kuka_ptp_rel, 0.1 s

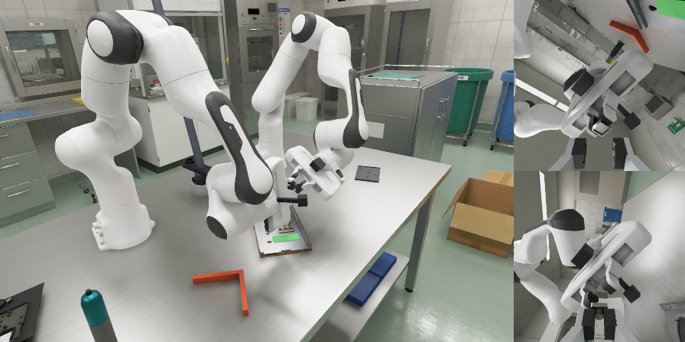R joints 21 23 -1 138 109 84 -79, 467 -17 176, 1 100 1, 12 1 -99, 9. L joints -26 31 44 138 98 66 -130, 465 29 176, 0 -100 0, 82 0 -57, 25. Camera 964 -655 585, -64 65 -41, 73 69 -5

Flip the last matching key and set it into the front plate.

R: PTP_REL {A1 -0.43, A2 -0.16, A3 0.50, A4 0.07, A5 -0.03, A6 -0.40, A7 8.32}
R: GRIP(0.0)
